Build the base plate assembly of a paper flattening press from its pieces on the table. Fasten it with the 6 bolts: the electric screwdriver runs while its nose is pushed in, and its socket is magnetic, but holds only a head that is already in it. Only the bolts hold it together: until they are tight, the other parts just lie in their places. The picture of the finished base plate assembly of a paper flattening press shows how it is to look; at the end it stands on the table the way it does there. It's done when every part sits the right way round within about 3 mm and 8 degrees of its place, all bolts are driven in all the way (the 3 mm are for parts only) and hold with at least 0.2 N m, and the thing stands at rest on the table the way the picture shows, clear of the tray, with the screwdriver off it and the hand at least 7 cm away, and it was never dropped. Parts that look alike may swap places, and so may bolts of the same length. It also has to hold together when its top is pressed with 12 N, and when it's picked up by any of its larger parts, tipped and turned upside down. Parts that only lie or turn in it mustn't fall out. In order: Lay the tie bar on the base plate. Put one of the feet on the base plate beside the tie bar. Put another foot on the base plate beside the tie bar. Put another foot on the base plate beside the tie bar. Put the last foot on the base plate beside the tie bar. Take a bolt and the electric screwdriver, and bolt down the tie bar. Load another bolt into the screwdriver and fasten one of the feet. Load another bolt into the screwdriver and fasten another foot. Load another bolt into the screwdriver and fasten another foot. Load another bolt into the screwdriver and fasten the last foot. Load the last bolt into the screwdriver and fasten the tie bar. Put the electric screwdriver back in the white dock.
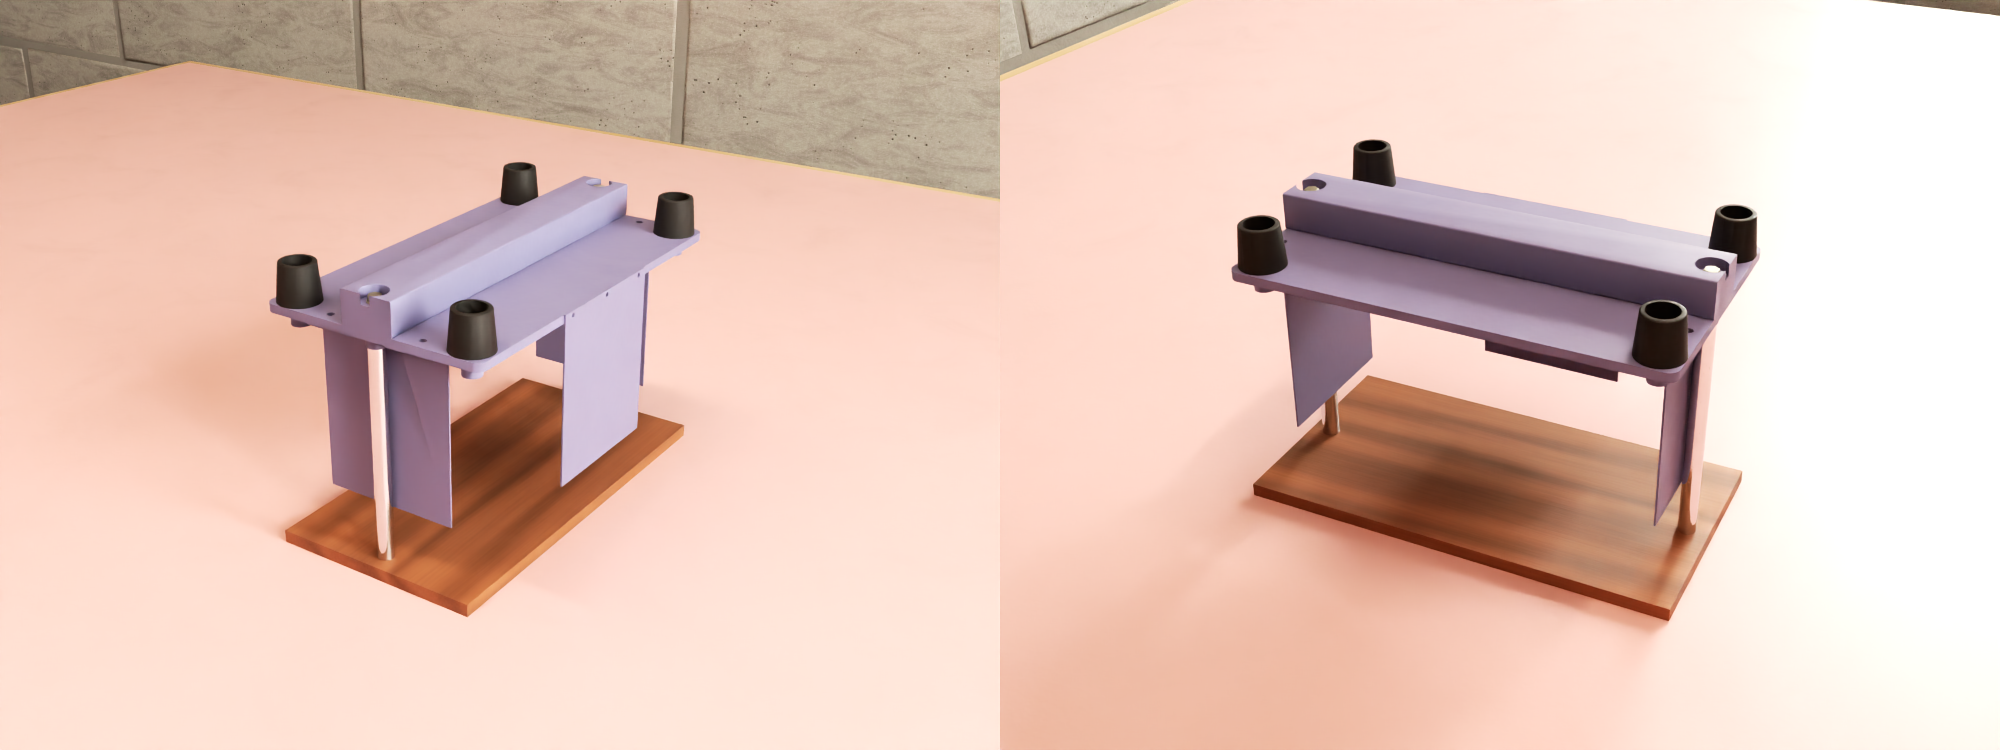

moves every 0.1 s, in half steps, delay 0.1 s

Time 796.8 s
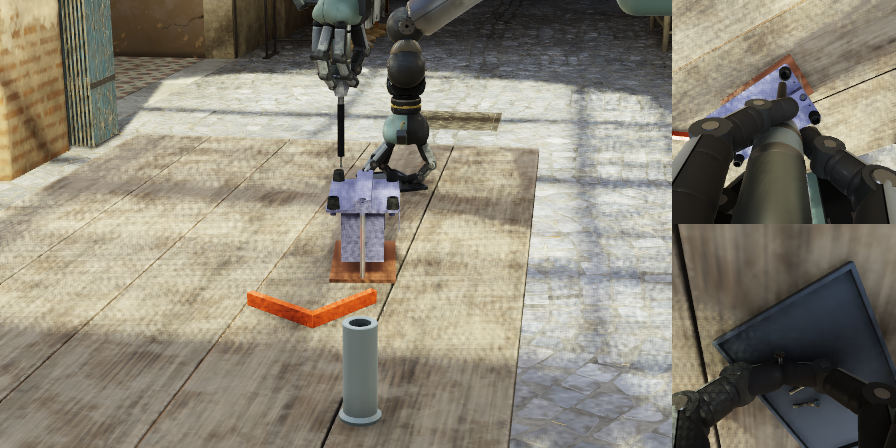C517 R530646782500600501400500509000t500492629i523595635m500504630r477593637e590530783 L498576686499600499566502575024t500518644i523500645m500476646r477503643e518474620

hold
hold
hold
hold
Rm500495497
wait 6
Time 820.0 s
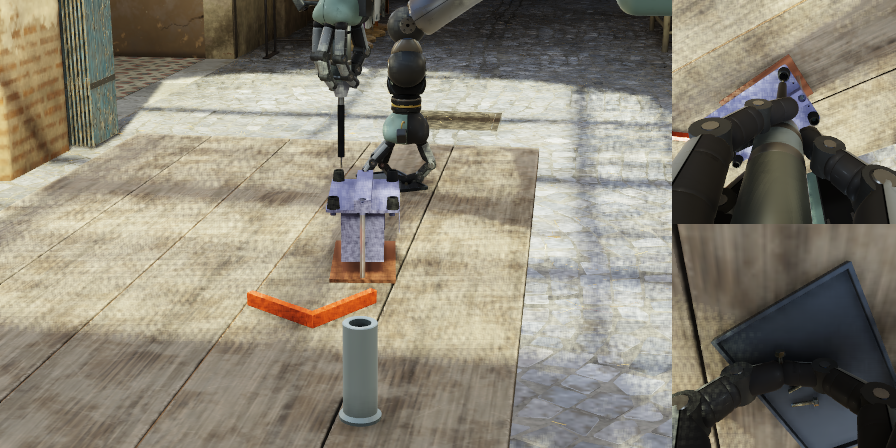C517 R530645782500600500400500509000t500492629i523592638m500504631r477592638e590530783 L498577686499600499566502575024t500518644i523500645m500476646r477503643e518474621

hold
hold
hold
hold
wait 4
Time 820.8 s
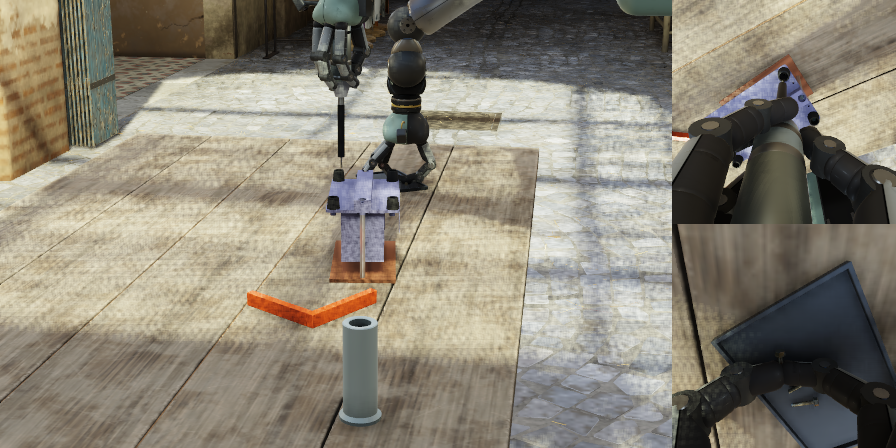C517 R530645782500600500400500509000t500492629i523592638m500504631r477592638e590530783 L498577686499600499566502575024t500518644i523500645m500476646r477503643e518474621

hold
hold
hold
hold
hold
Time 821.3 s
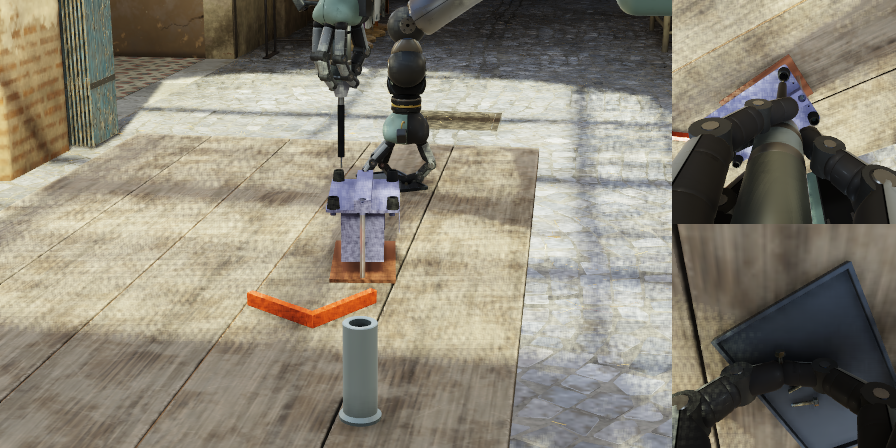C517 R530645782500600500400500509000t500492629i523592638m500504631r477592638e590530783 L498577686499600499566502575024t500518644i523500645m500476646r477503643e518474621

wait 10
Lr500501500
hold
hold
hold
hold
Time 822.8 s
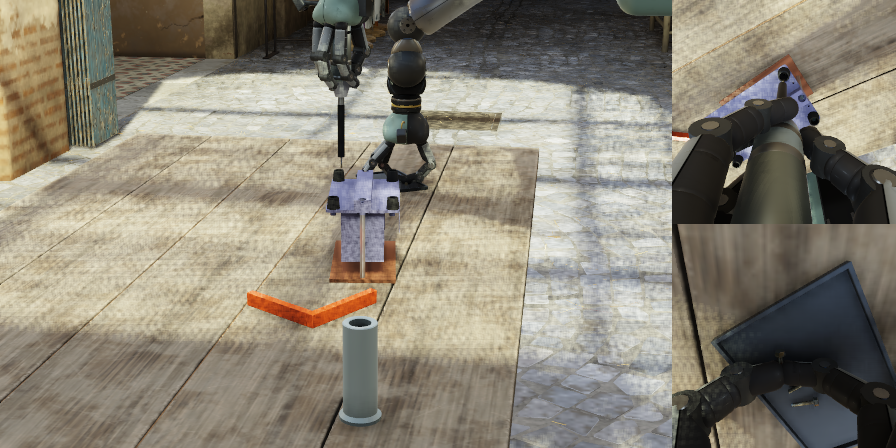C517 R530645782500600500400500509000t500492629i523592638m500504631r477592638e590530783 L498577686499600499566502575024t500518644i523500645m500476646r477503643e518474621

hold
hold
hold
hold
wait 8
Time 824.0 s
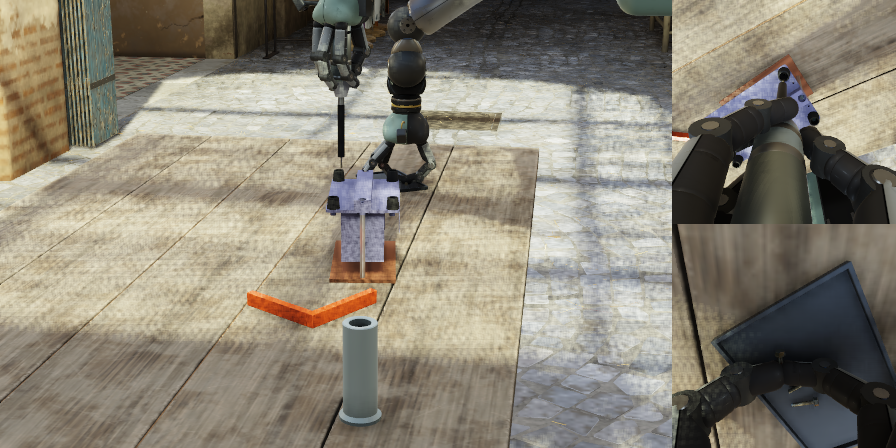C517 R530645782500600500400500509000t500492629i523592638m500504631r477592638e590530783 L498577686499600499566502575024t500518644i523500645m500476646r477503643e518474621

hold
L500498497
L497502500
L499506501
L499508501
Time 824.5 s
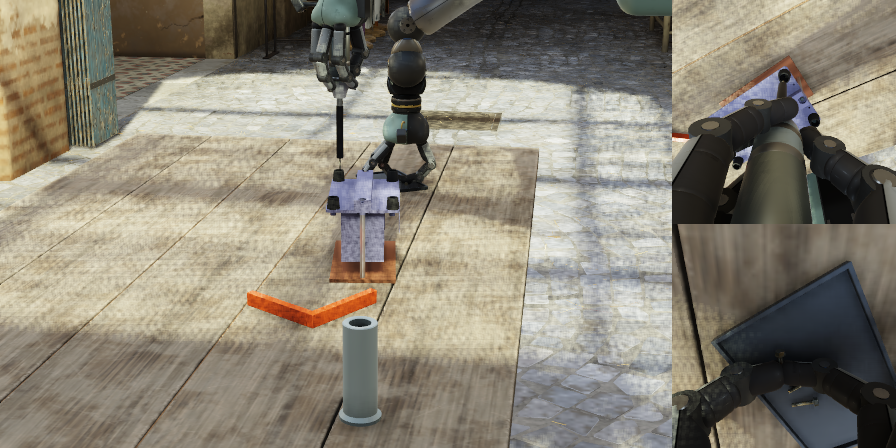C517 R530645782500600500400500509000t500492629i523592638m500504631r477592638e590530783 L498578687499600499566502575024t500518644i523500645m500476646r477503643e518475621

L499508501
L501508499
hold
L503502494
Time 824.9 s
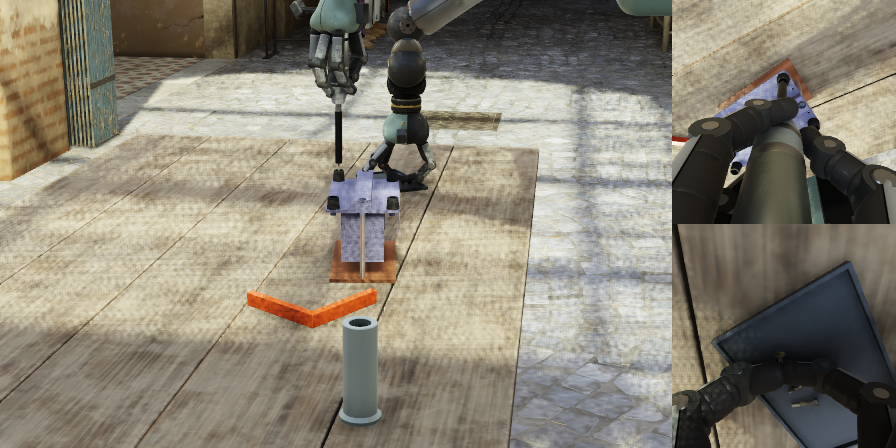C517 R530645782500600500400500509000t500492629i523592638m500504631r477592638e590530783 L497580687499600499566502575024t500518644i523500645m500476646r477503643e518476622

hold
hold
hold
hold
hold
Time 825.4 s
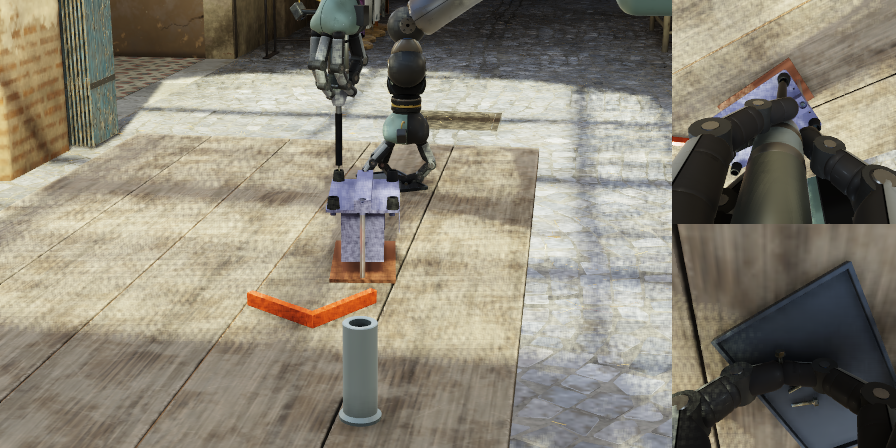C517 R530645782500600500400500509000t500492629i523592638m500504631r477592638e590530783 L497580687499600499566502575024t500518644i523500645m500476646r477503643e517476622

hold
Lt500483493
hold
hold
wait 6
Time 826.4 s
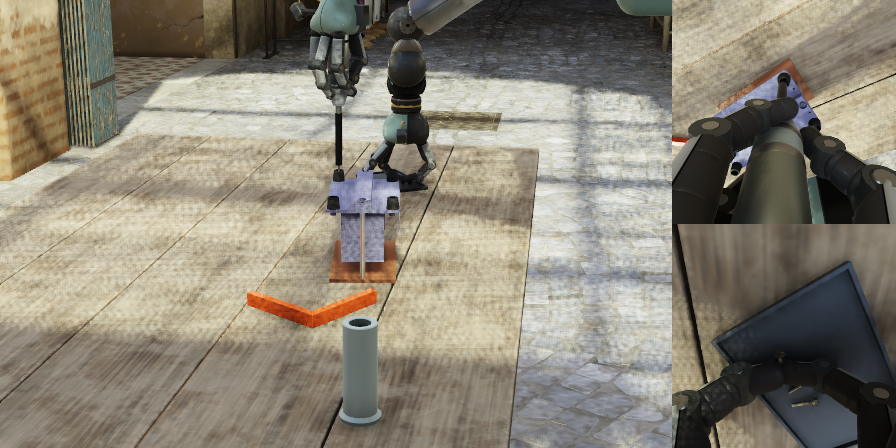C517 R530645782500600500400500509000t500492629i523592638m500504631r477592638e590530783 L497580687499600499566502575024t500518644i523500645m500476646r477503643e517476622

hold
hold
hold
hold
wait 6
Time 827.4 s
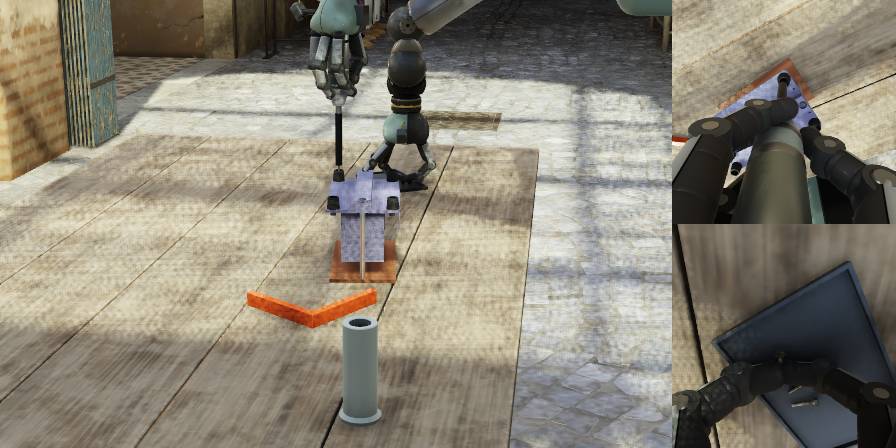C517 R530645782500600500400500509000t500492629i523592638m500504631r477592638e590530783 L497580687499600499566502575024t500518644i523500645m500476646r477503643e517476622

hold
L504498498
L506500500
L506502500
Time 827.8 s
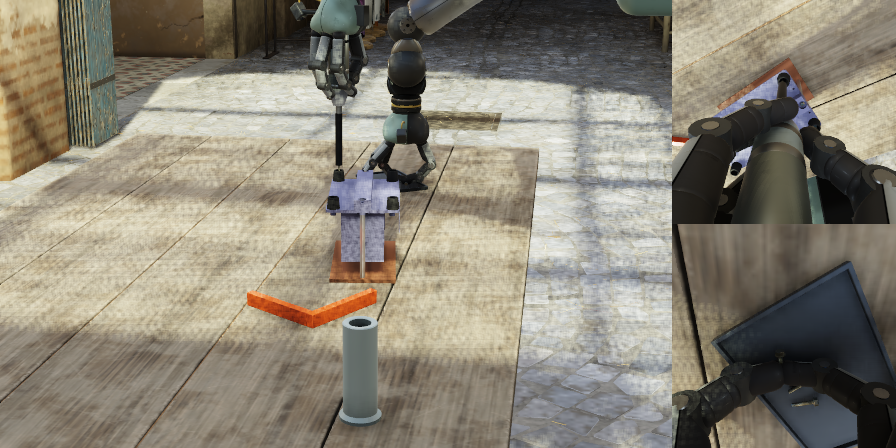C517 R530645782500600500400500509000t500492629i523592638m500504631r477592638e590530783 L497580687498600499566502575024t500518644i523500645m500476646r477503643e518477622

R501498499500500500500 L503496497
hold
hold
hold
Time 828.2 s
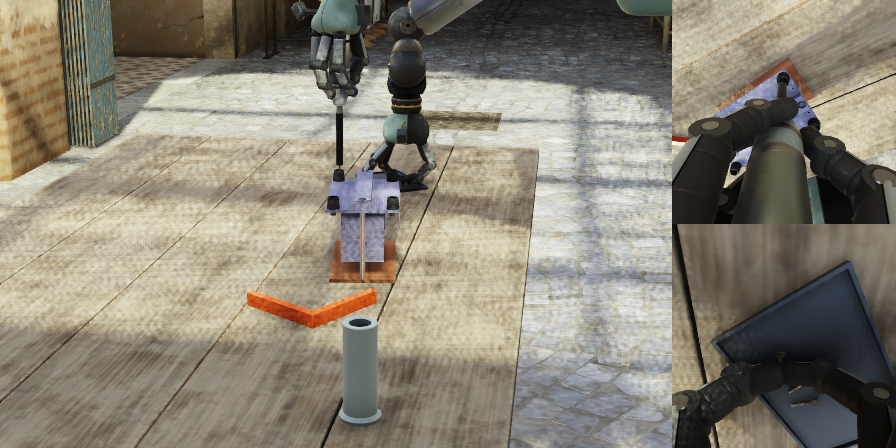C517 R530645782499600500400499509000t500492629i523591638m500504631r477592638e591529783 L498580687498600498566502575024t500518644i523500645m500476646r477503643e518476622

hold
hold
hold
hold
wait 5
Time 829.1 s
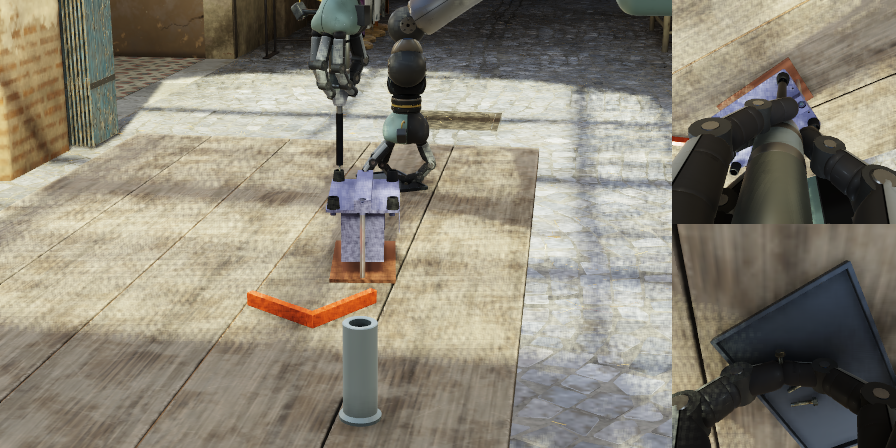C517 R530645782499600500400499509000t500492629i523591638m500504631r477592638e591529783 L498580687499600499566502575024t500518644i523500645m500476646r477503643e518476622

Lr500501499
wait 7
Lr500499500
hold
Lr500501500
Lr500501500
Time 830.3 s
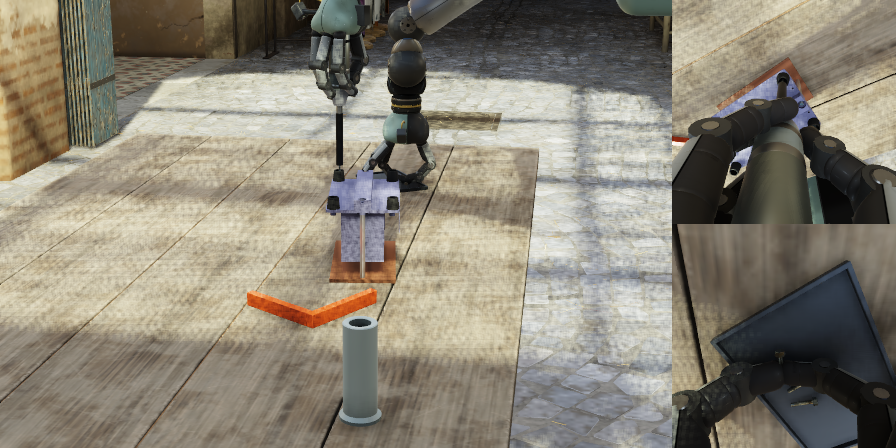C517 R530645782499600500400499509000t500492629i523591638m500504631r477592638e591529783 L498580687499600499566502575024t500518644i523500645m500476646r477503643e518476622

hold
L504496498t500482492
hold
L501492499
L500488497
L500484497
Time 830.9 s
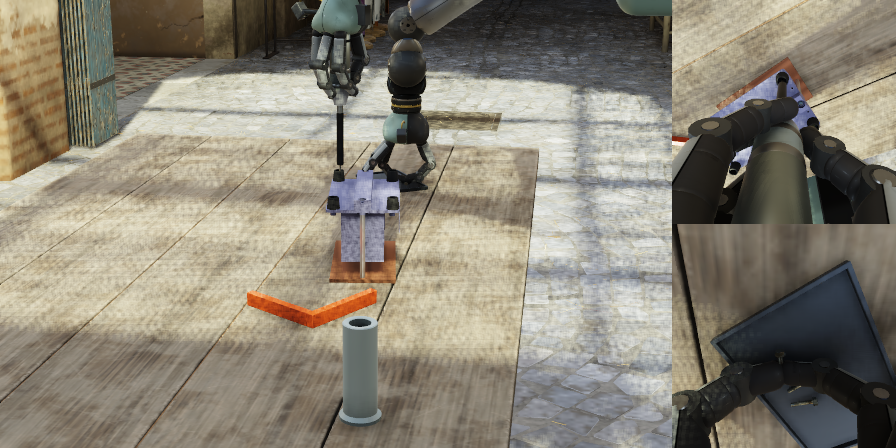C517 R530645782499600500400499509000t500492629i523591638m500504631r477592638e591529783 L498580687498600499566502575024t500518644i523500645m500476646r477503643e518476622

L503484497
L504484498
hold
L503492497
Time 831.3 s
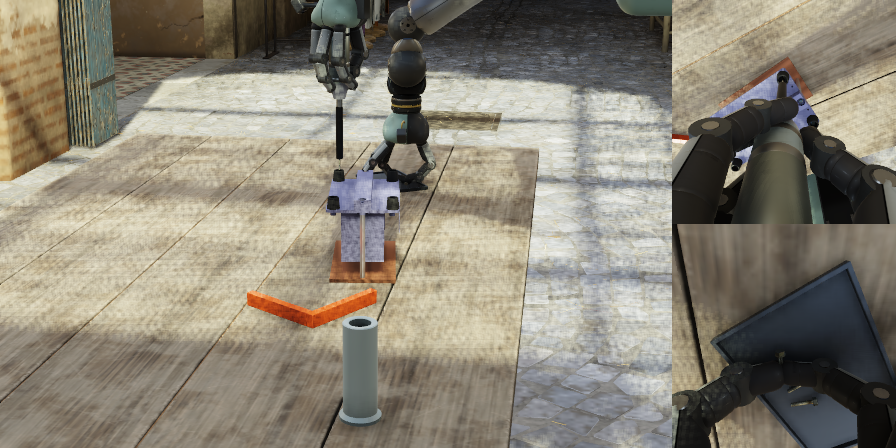C517 R530645782499600500400499509000t500492629i523591638m500504631r477592638e591529783 L498577687498600499566502575024t500518644i523500645m500476646r477503643e518475622

L505496494
L507496493
L507496493
L505494494
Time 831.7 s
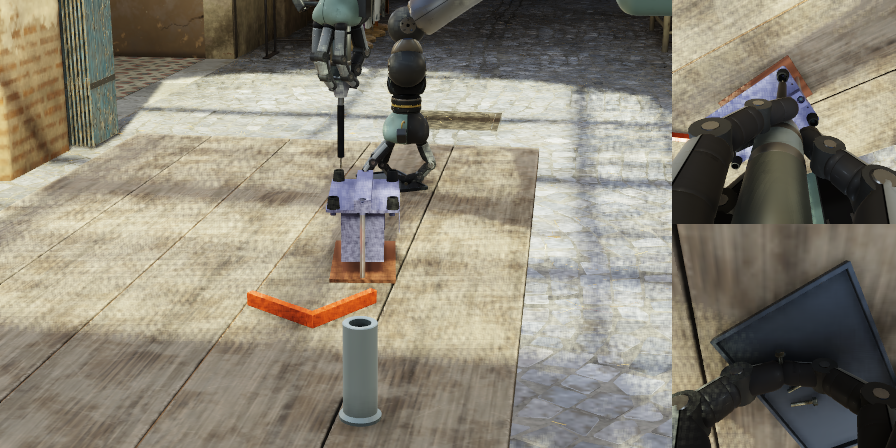C517 R530645782499600500400499509000t500492629i523591638m500504631r477591638e591529783 L498577686499600499566502575024t500518644i523500645m500476646r477503643e518474621

hold
hold
hold
hold
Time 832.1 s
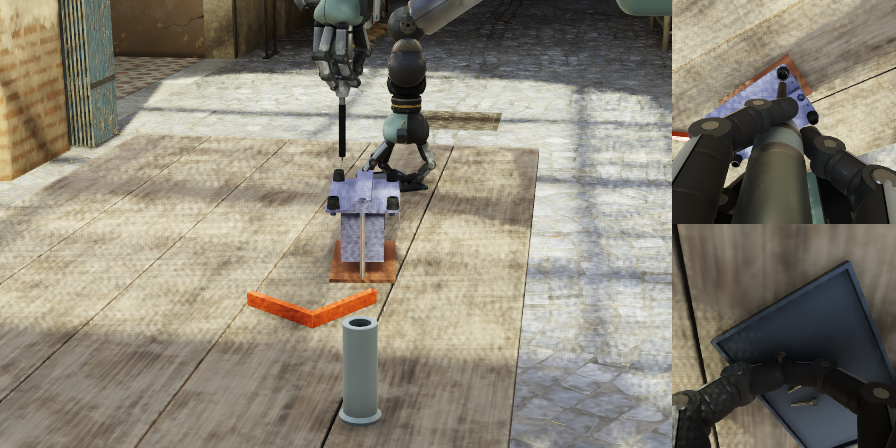C517 R530645782499600500400499509000t500492629i523591638m500504631r477591638e591529783 L499577686498600499566502575024t500518644i523500645m500476646r477503643e518474621

hold
hold
hold
hold
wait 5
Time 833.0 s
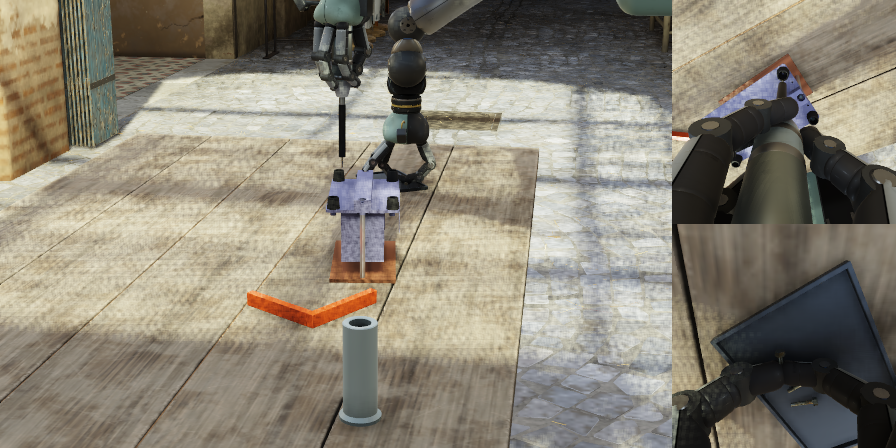C517 R530645782499600500400499509000t500492629i523591638m500504631r477591638e591529783 L499577686499600499566502575024t500518644i523500645m500476646r477503643e518474621

hold
hold
hold
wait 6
Lr500499500
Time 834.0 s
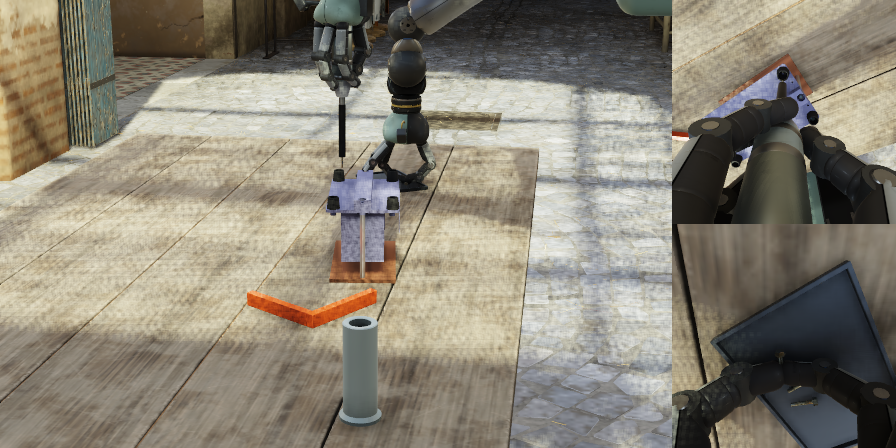C517 R530645782499600500400499509000t500492629i523591638m500504631r477591638e591529783 L499577686499600499566502575024t500518644i523500645m500476646r477503643e518474621

hold
hold
hold
hold
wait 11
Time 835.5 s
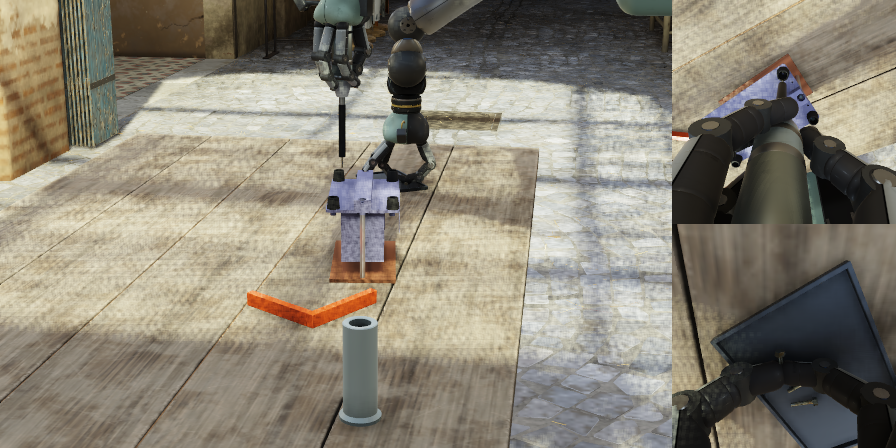C517 R530645782499600500400499509000t500492629i523591638m500504631r477591638e591529783 L499577686499600499566502575024t500518644i523500645m500476646r477503643e518474621

hold
hold
hold
hold
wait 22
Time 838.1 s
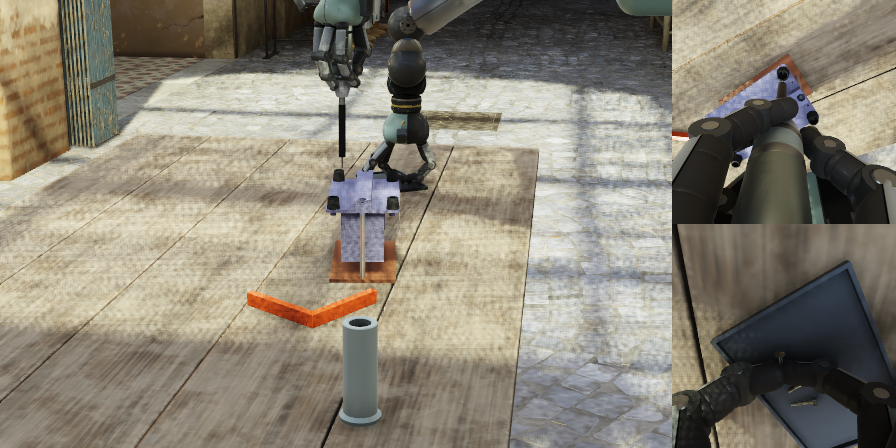C517 R530645782499600500400499509000t500492629i523591638m500504631r477591638e591529783 L499577686499600499566502575024t500518644i523500645m500476646r477503643e518474621

hold
hold
hold
hold
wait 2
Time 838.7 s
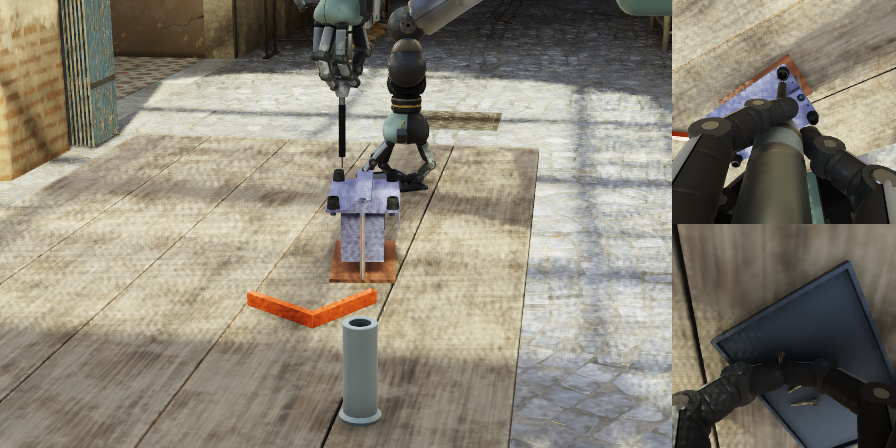C517 R530645782499600500400499509000t500492629i523591638m500504631r477591638e591529783 L499577686499600499566502575024t500518644i523500645m500476646r477503643e518474621

Lr500499501
hold
hold
hold
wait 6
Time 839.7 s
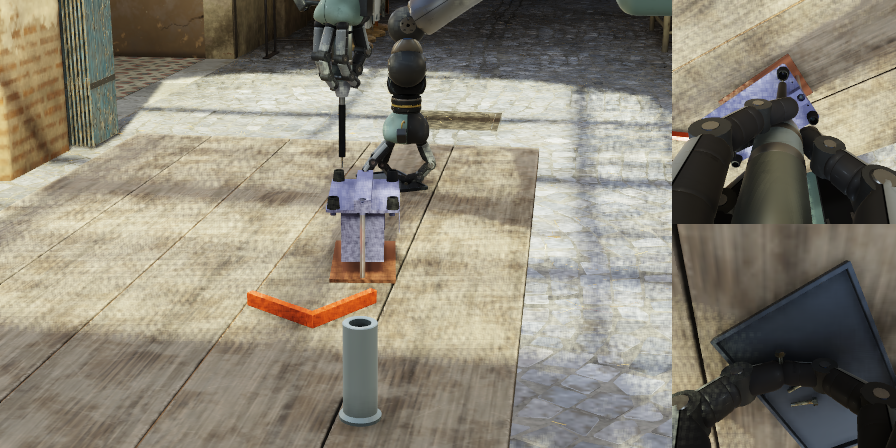C517 R530645782499600500400499509000t500492629i523591638m500504631r477591638e591529783 L499577686499600499566502575024t500518644i523500645m500476646r477503643e518474621

hold
hold
hold
hold
Lr500500499
hold
hold
Lr500499501
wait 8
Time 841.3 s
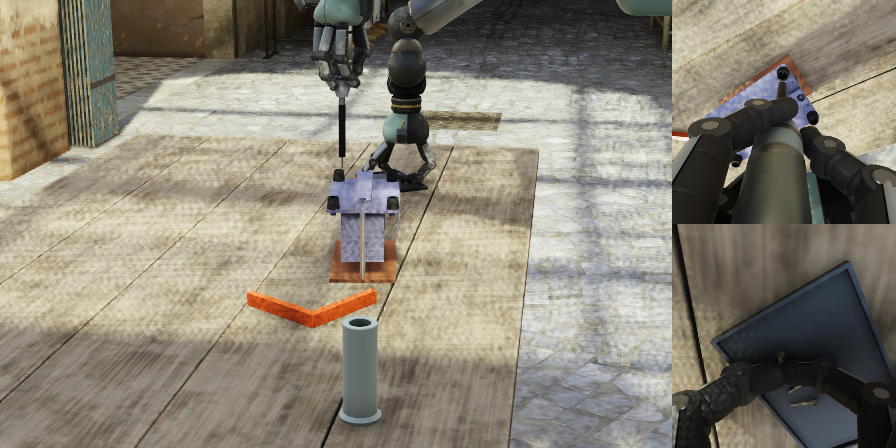C517 R530645782499600500400499509000t500492629i523591638m500504631r477591638e591529783 L499577686499600499566502575024t500518644i523500645m500476646r477503643e518474621

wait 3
L501498499
L499500499
L496504502
L497506503
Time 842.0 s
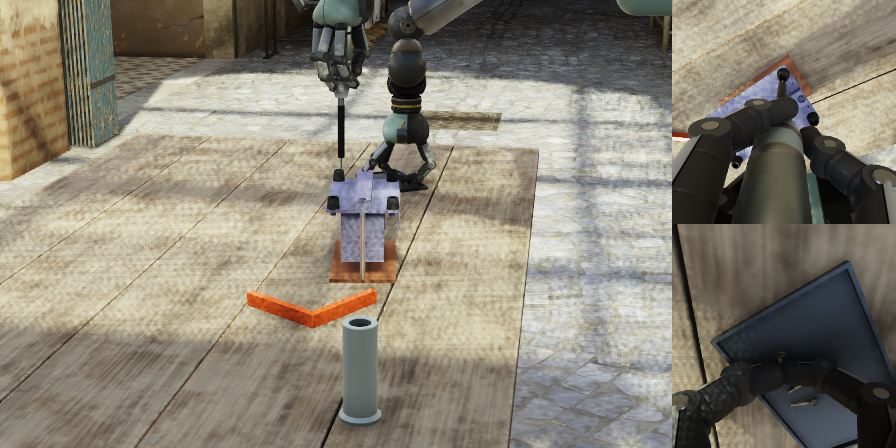C517 R530645782499600500400499509000t500492629i523591638m500504631r477592638e591529783 L498578687499600499566502576024t500518644i523500645m500476646r477503643e518475621

L499508501
L501508499
L501508496
L501506496
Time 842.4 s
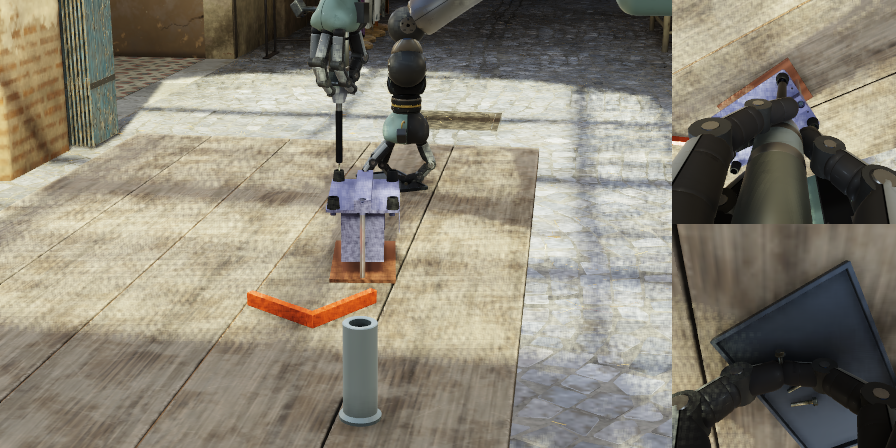C517 R530645782499600500400499509000t500492629i523591638m500504631r477591638e591529783 L497580687499600499566502575024t500518644i523500645m500476646r477503643e518476622

L503502497
hold
hold
hold
hold
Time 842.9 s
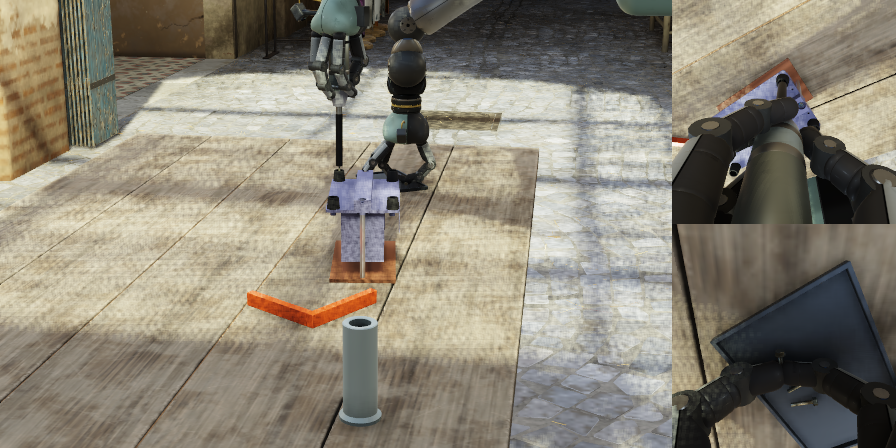C517 R530645782499600500400499509000t500492629i523591638m500504631r477592638e591529783 L497581687499600499566502575024t500518644i523500645m500476646r477503643e518477622

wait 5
Lm500525490
hold
hold
Lr500501500
hold
hold
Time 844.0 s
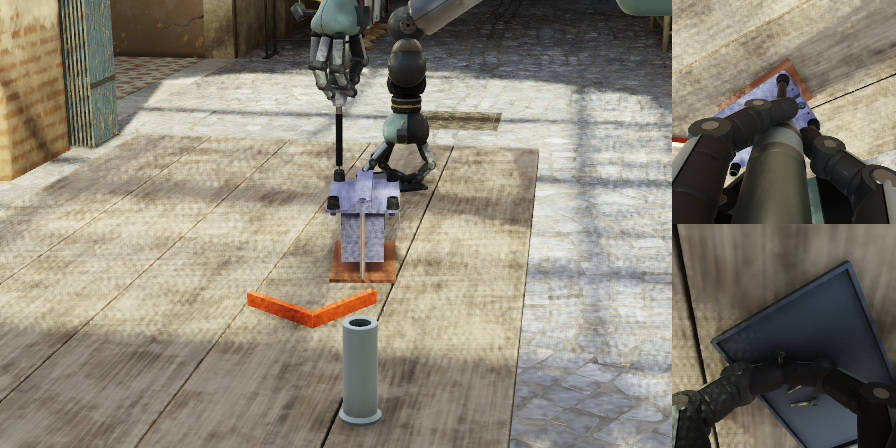C517 R530645782499600500400499509000t500492629i523591638m500504631r477592638e591529783 L497581687499600499566502575024t500518644i523500645m500476646r477503643e518477622

Lr500499500
hold
hold
hold
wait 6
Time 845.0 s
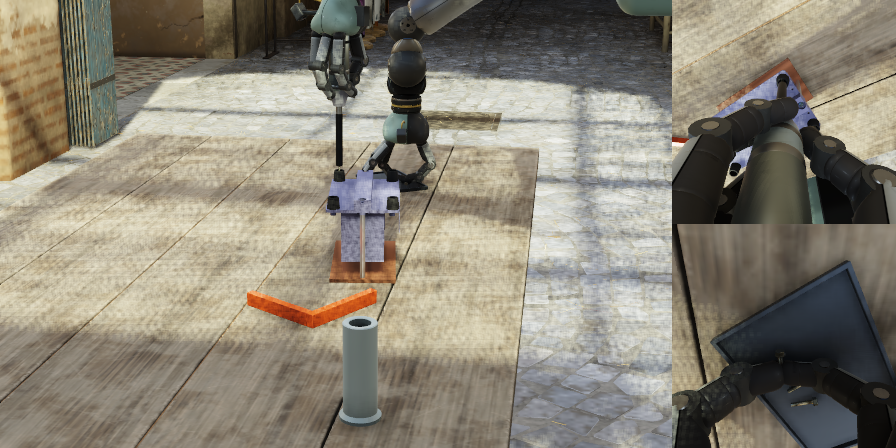C517 R530645782499600500400499509000t500492629i523591638m500504631r477591638e591529783 L497581687499600499566502575024t500518644i523500645m500476646r477503643e518477622

hold
L503498497
L501500499
L500502497
L503502497
L503502497
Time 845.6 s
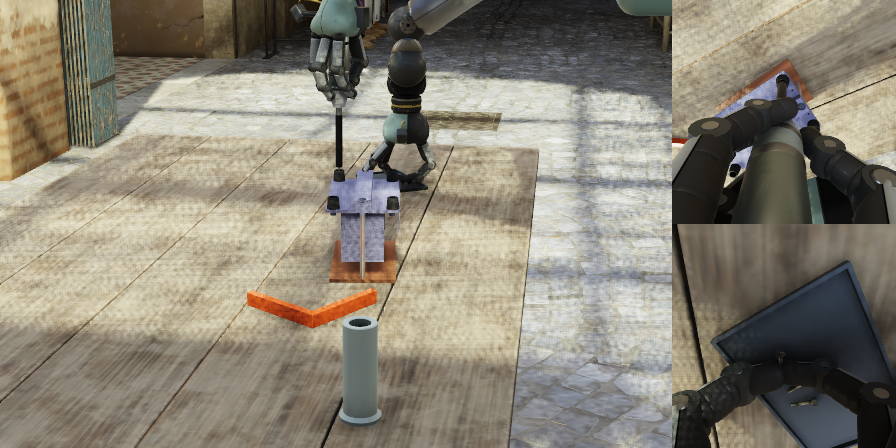C517 R530645783499600500400499509000t500492629i523591638m500504631r477592638e591529783 L497582687499600499566502575024t500518644i523500645m500476646r477503643e517477623

hold
L501500499
L501500499
hold
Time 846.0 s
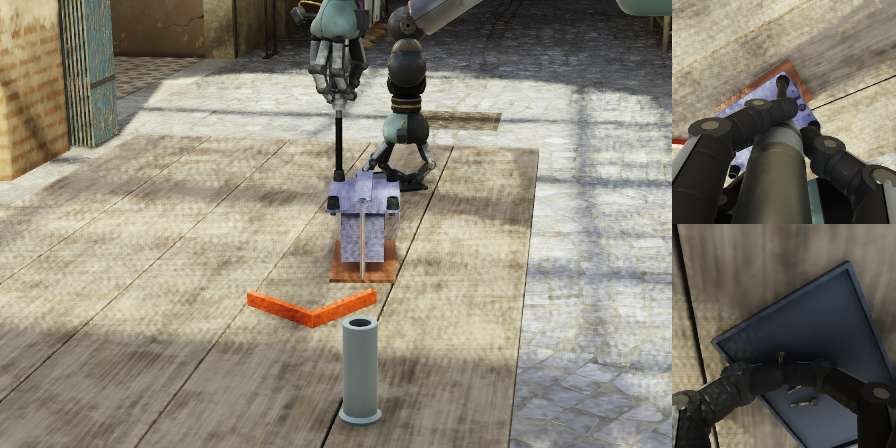C517 R530645782499600500400499509000t500492629i523591638m500504631r477592638e591529783 L497582687499600499566502575024t500518644i523500645m500476646r477503643e517478623

L503500497
L504502496
R501498499500500500500 L503496497
hold
